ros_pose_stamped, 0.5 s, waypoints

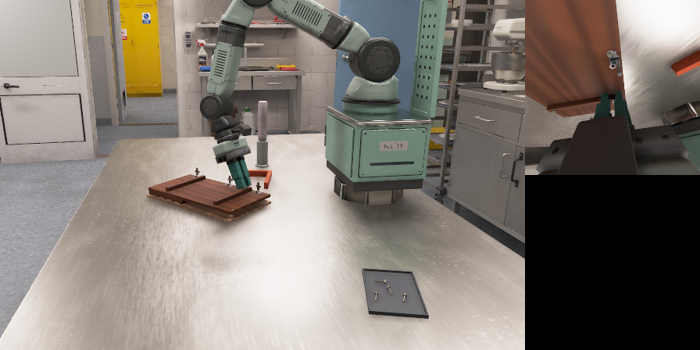R 366 -2 49, -28 30 -91, -73 -69 0, 12. Camera 513 1210 443, -16 -94 -29, -99 16 0
pose: {position: {x: 0.3661, y: -0.0015, z: 0.0492}, orientation: {x: -0.898, y: 0.386, z: 0.195, w: 0.085}}
gripper: {position: 0.0121}

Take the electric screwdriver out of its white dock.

pose: {position: {x: 0.3650, y: -0.0077, z: 0.1090}, orientation: {x: -0.898, y: 0.386, z: 0.195, w: 0.085}}
